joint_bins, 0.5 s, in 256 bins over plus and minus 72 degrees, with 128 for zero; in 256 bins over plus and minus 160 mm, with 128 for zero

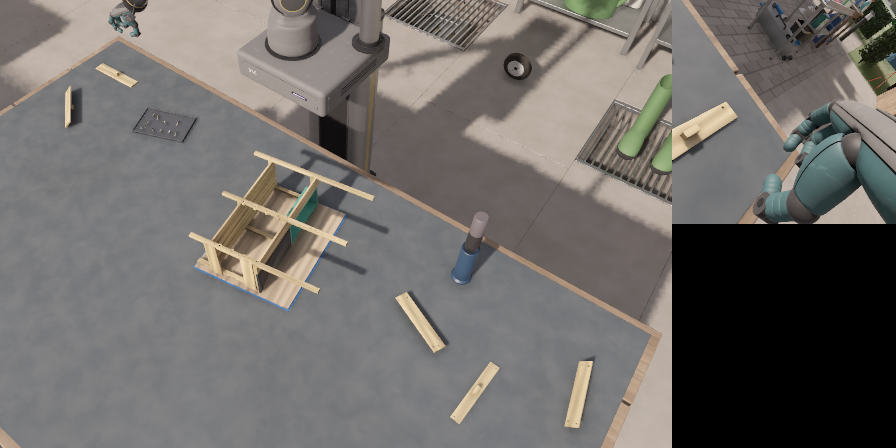R joints 43 43 -30 106 101 9 -80, 240 -471 100, 0 0 -100, 21 -98 0, 16, tips 14 19 91, 14 60 92, 5 37 62. Torso joints 577. Base. Camera 1033 854 1138, -48 -35 -81, -60 80 1

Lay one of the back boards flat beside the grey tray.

133 138 126 113 85 143 170 52 128 128 128 128 128 128 128 128 128 128 128 128 128
